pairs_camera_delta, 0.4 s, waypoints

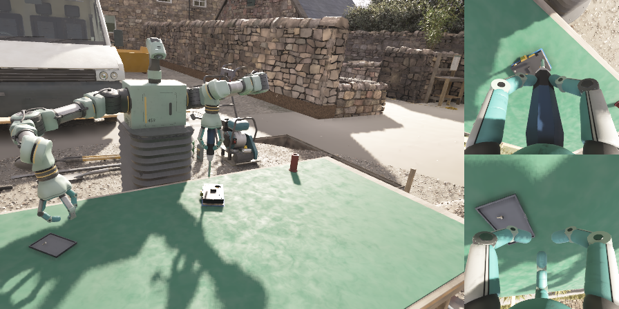R -533 205 993, 19 91 37, 90 -31 31, 36, tips 0 -26 133, 23 13 133, -22 13 132. L -95 -35 1314, -8 93 36, -10 -37 92, 25, tips 0 22 144, 16 -8 143, -19 -10 144. Base. Camera 650, 7 -93 -35

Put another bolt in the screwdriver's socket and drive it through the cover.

R: position x=-30 y=+18 z=-22 rotation rx=+4.5 ry=+40.8 rz=+24.3 grip=-1 thumb thumb_x=+0 thumb_y=+0 thumb_z=+0 index index_x=+0 index_y=+0 index_z=+0 middle middle_x=+0 middle_y=+0 middle_z=+0 | L: position x=+0 y=+3 z=+1 grip=-14 thumb thumb_x=-1 thumb_y=-23 thumb_z=-12 index index_x=-32 index_y=+15 index_z=-25 middle middle_x=+35 middle_y=+21 middle_z=-30 | base forward=+0 left=-1 turn_left=+0.0
